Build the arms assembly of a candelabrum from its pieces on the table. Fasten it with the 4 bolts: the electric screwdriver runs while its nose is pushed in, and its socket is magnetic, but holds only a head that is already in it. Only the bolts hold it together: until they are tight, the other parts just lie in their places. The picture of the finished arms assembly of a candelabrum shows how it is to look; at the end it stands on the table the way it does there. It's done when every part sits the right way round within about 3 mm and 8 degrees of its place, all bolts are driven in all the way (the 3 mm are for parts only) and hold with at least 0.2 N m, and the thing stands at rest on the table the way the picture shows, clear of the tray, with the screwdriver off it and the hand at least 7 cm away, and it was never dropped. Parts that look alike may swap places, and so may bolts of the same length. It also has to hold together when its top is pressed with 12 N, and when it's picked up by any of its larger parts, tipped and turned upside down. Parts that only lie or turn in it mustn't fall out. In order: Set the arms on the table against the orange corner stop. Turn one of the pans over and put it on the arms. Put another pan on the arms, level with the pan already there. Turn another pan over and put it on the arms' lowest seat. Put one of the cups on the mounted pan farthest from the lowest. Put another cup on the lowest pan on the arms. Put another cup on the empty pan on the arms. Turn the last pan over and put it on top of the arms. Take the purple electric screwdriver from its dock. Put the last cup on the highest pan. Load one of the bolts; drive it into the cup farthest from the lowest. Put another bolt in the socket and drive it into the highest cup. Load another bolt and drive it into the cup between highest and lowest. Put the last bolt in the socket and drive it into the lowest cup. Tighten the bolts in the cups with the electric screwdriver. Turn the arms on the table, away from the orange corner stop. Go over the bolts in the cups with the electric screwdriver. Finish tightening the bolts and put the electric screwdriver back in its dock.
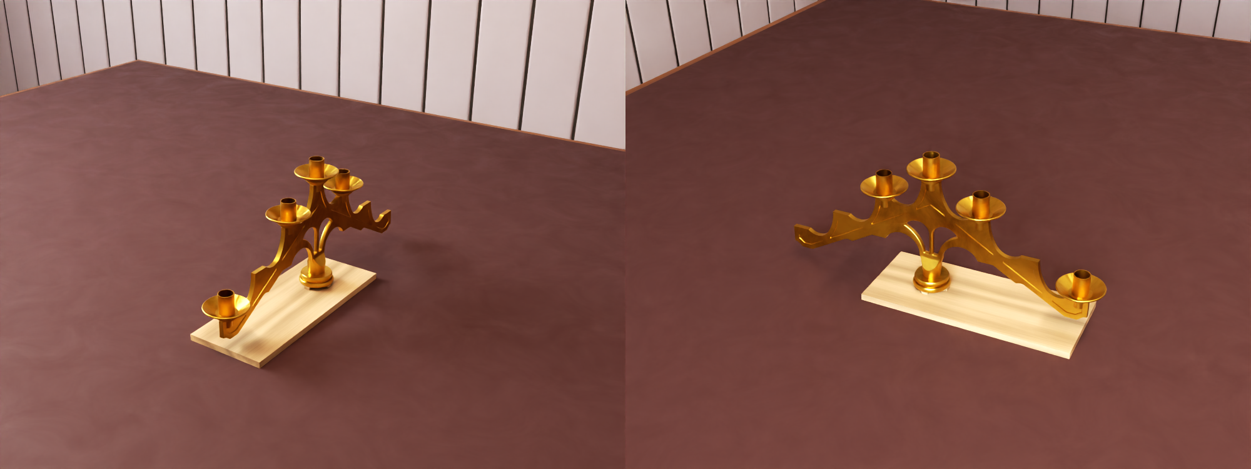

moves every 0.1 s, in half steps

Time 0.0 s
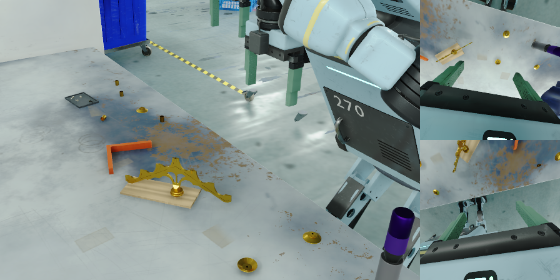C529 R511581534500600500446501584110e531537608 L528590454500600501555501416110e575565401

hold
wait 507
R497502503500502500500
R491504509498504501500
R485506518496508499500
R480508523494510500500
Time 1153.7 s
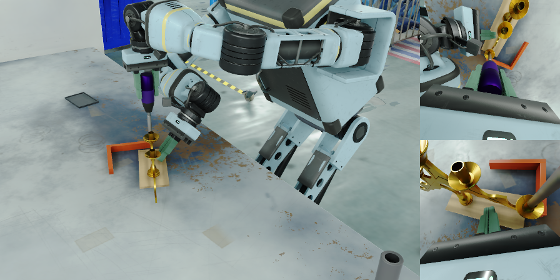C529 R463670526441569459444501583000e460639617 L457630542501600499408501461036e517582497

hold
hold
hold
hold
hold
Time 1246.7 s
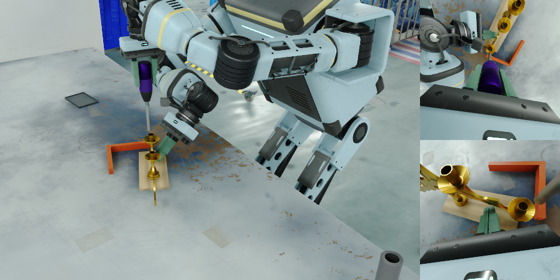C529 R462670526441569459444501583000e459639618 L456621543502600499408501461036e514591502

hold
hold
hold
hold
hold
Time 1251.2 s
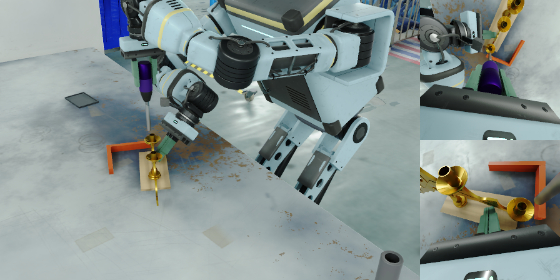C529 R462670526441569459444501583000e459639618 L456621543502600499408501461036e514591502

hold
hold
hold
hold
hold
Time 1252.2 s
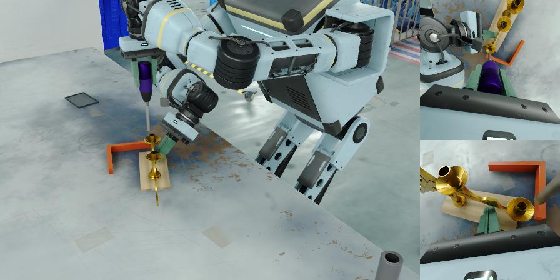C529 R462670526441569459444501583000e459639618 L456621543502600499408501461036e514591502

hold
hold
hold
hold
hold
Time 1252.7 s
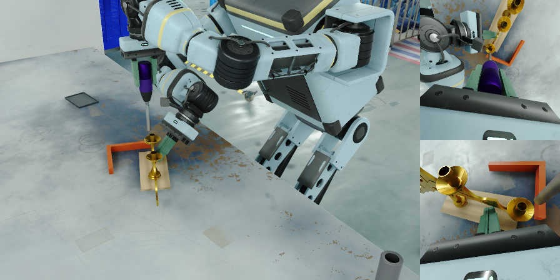C529 R462670526441569459444501583000e459639618 L456621543502600499408501461036e514591502

hold
hold
hold
hold
hold
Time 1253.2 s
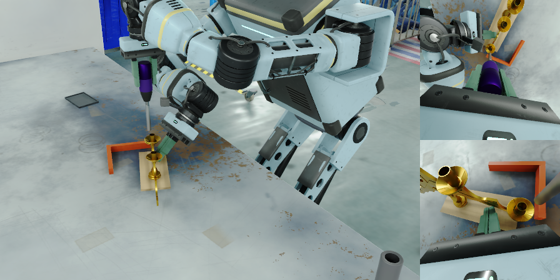C529 R462670526441569459444501583000e459639618 L456621543502600499408501461036e514591502

hold
hold
hold
hold
hold
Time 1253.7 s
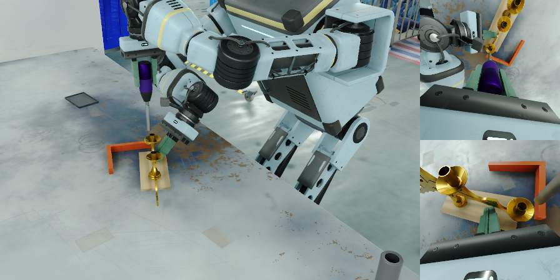C529 R462670526441569459444501583000e459639618 L456621543502600499408501461036e514591502

hold
hold
hold
hold
hold
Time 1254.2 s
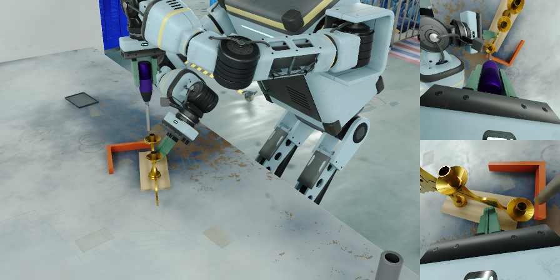C529 R462670526441569459444501583000e459639618 L456621543502600499408501461036e514591502

hold
hold
hold
hold
hold
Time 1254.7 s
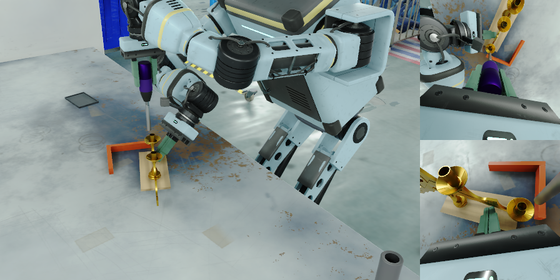C529 R462670526441569459444501583000e459639618 L456621543502600499408501461036e514591502

hold
hold
hold
hold
hold
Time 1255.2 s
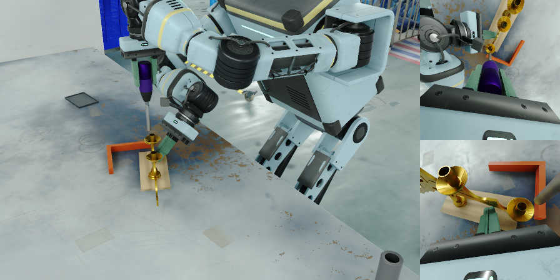C529 R462670526441569459444501583000e459639618 L456621543502600499408501461036e514591502

hold
hold
hold
hold
hold
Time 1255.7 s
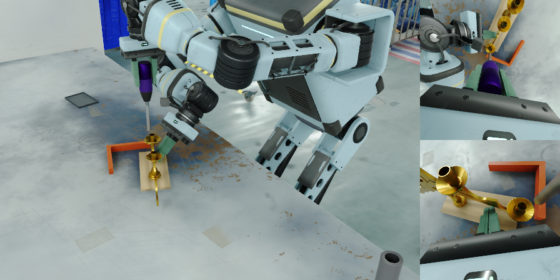C529 R462670526441569459444501583000e459639618 L456621543502600499408501461036e514591502

hold
hold
hold
hold
hold
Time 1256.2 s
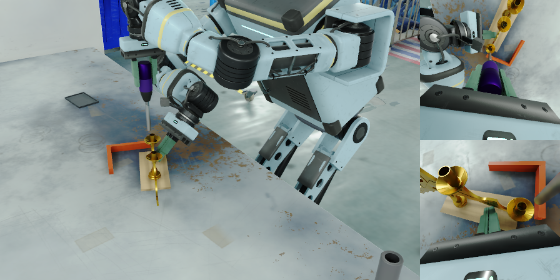C529 R462670526441569459444501583000e459639618 L456621543502600499408501461036e514591502

hold
hold
hold
hold
hold
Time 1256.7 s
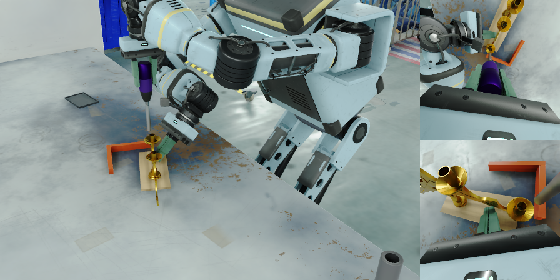C529 R462670526441569459444501583000e459639618 L456621543502600499408501461036e514591502

hold
hold
hold
hold
hold
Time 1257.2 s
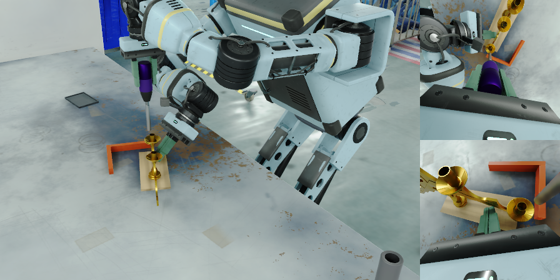C529 R462670526441569459444501583000e459639618 L456621543502600499408501461036e514591502

hold
hold
hold
hold
hold
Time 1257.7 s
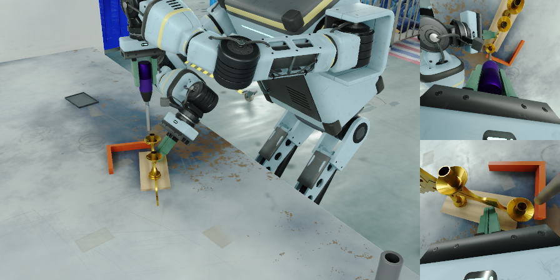C529 R462670526441569459444501583000e459639618 L456621543502600499408501461036e514591502

hold
hold
hold
hold
hold
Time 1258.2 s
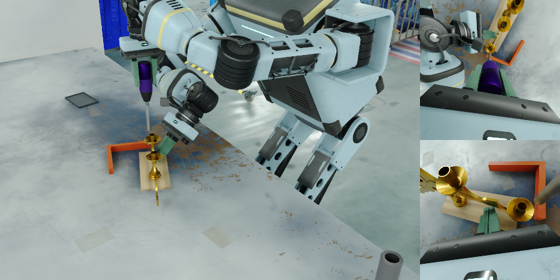C529 R462670526441569459444501583000e459639618 L456621543502600499408501461036e514591502

hold
hold
hold
hold
hold
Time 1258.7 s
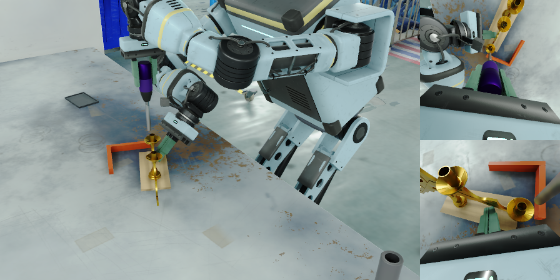C529 R462670526441569459444501583000e459639618 L456621543502600499408501461036e514591502

hold
hold
hold
hold
hold
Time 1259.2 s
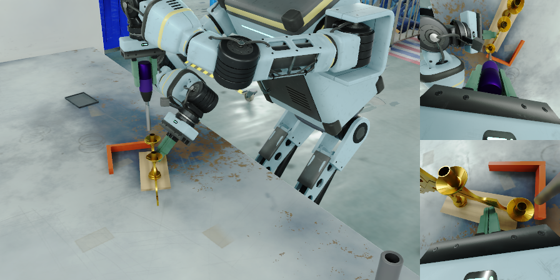C529 R462670526441569459444501583000e459639618 L456621543502600499408501461036e514591502

hold
hold
hold
hold
hold
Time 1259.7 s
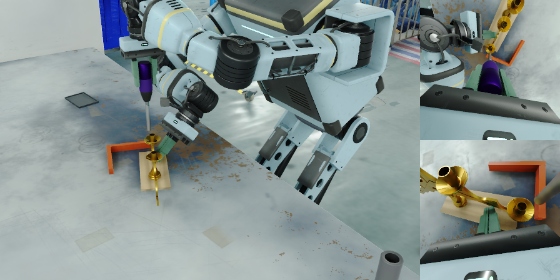C529 R462670526441569459444501583000e459639618 L456621543502600499408501461036e514591502

hold
hold
hold
hold
hold
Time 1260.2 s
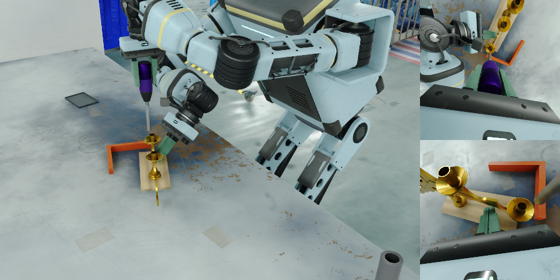C529 R462670526441569459444501583000e459639618 L456621543502600499408501461036e514591502

hold
hold
hold
hold
hold
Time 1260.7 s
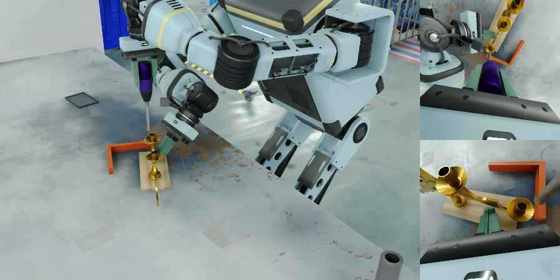C529 R462670526441569459444501583000e459639618 L456621543502600499408501461036e514591502

hold
hold
hold
hold
hold
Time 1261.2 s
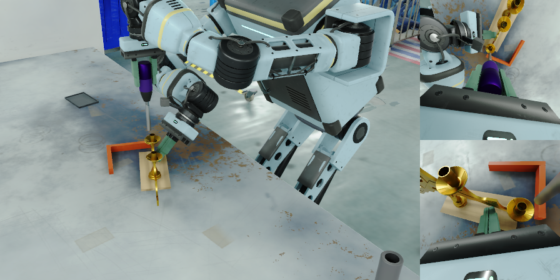C529 R462670526441569459444501583000e459639618 L456621543502600499408501461036e514591502

hold
hold
hold
hold
hold
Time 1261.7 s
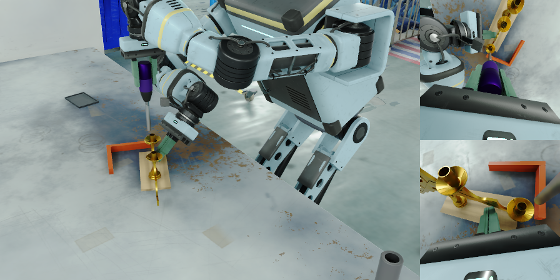C529 R462670526441569459444501583000e459639618 L456621543502600499408501461036e514591502

hold
hold
hold
hold
hold
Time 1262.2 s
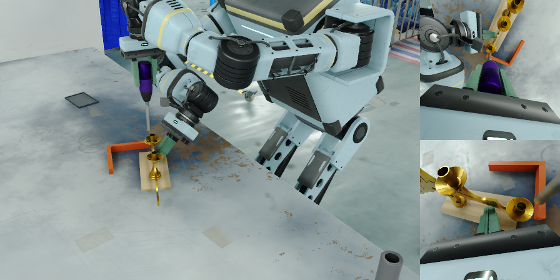C529 R462670526441569459444501583000e459639618 L456621543502600499408501461036e514591502

hold
hold
hold
hold
hold
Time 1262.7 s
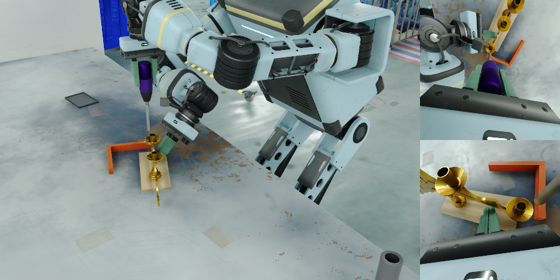C529 R462670526441569459444501583000e459639618 L456621543502600499408501461036e514591502

hold
hold
hold
hold
hold
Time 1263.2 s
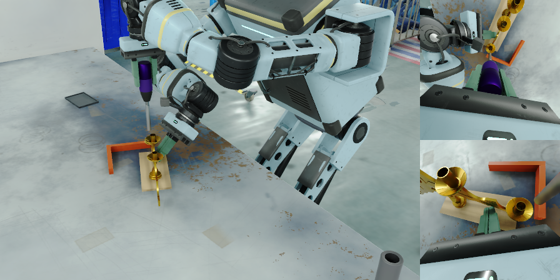C529 R462670526441569459444501583000e459639618 L456621543502600499408501461036e514591502

hold
hold
hold
hold
hold
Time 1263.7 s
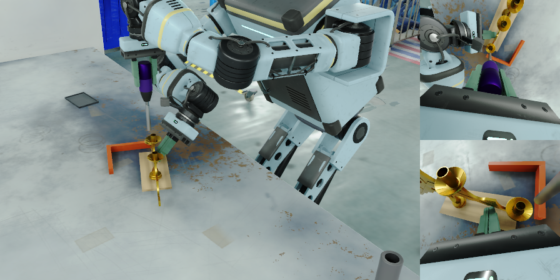C529 R462670526441569459444501583000e459639618 L456621543502600499408501461036e514591502

hold
hold
hold
hold
hold
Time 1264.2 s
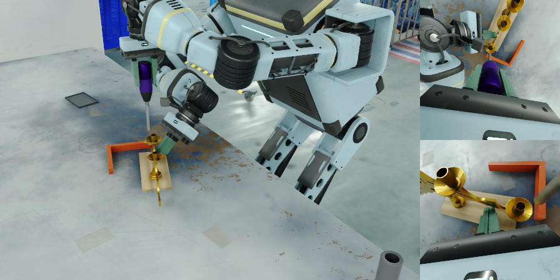C529 R462670526441569459444501583000e459639618 L456621543502600499408501461036e514591502

hold
hold
hold
hold
hold
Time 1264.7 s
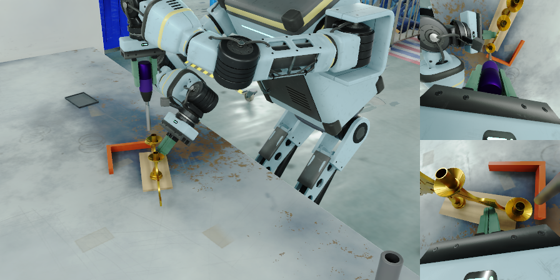C529 R462670526441569459444501583000e459639618 L456621543502600499408501461036e514591502

hold
hold
hold
hold
hold
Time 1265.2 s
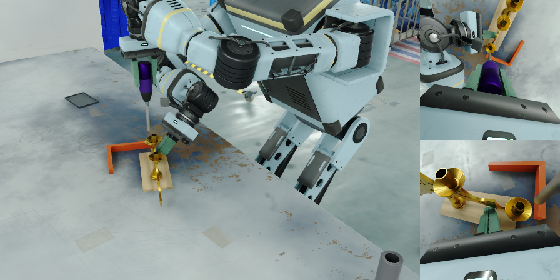C529 R462670526441569459444501583000e459639618 L456621543502600499408501461036e514591502

hold
hold
hold
hold
hold
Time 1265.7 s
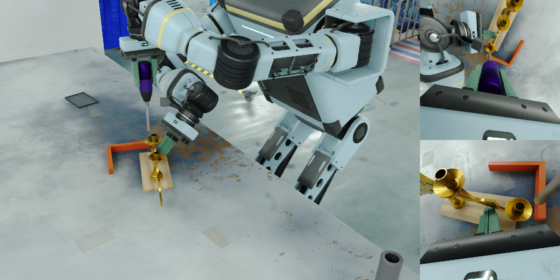C529 R462670526441569459444501583000e459639618 L456621543502600499408501461036e514591502

hold
hold
hold
hold
hold
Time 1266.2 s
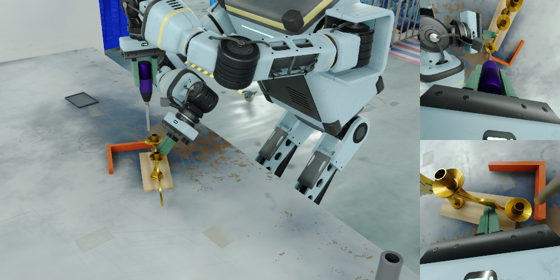C529 R462670526441569459444501583000e459639618 L456621543502600499408501461036e514591502

hold
hold
hold
hold
hold
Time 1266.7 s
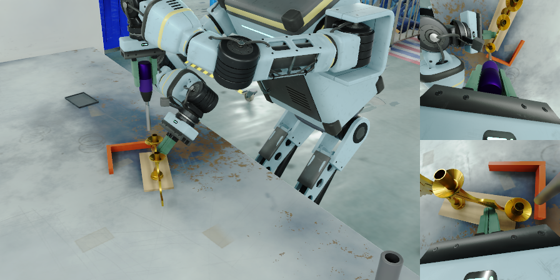C529 R462670526441569459444501583000e459639618 L456621543502600499408501461036e514591502

hold
hold
hold
hold
hold
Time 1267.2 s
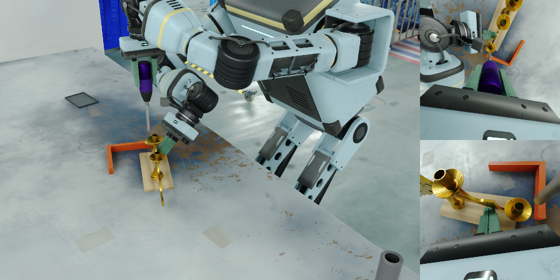C529 R462670526441569459444501583000e459639618 L456621543502600499408501461036e514591502

hold
hold
hold
hold
hold
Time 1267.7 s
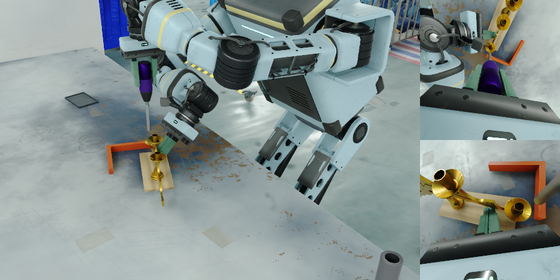C529 R462670526441569459444501583000e459639618 L456621543502600499408501461036e514591502

hold
hold
hold
hold
hold
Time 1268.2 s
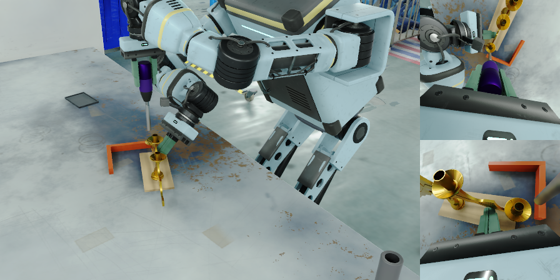C529 R462670526441569459444501583000e459639618 L456621543502600499408501461036e514591502

hold
hold
hold
hold
hold
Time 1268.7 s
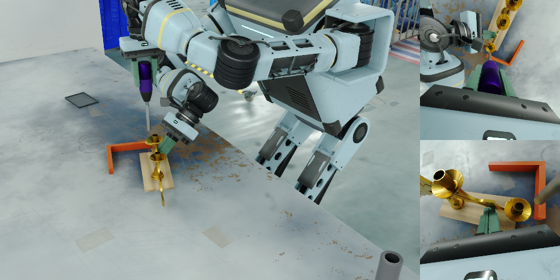C529 R462670526441569459444501583000e459639618 L456621543502600499408501461036e514591502

hold
hold
hold
hold
hold
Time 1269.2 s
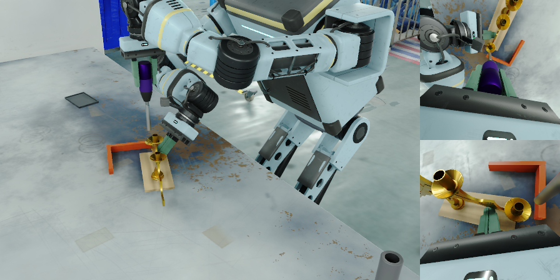C529 R462670526441569459444501583000e459639618 L456621543502600499408501461036e514591502

hold
hold
hold
hold
hold
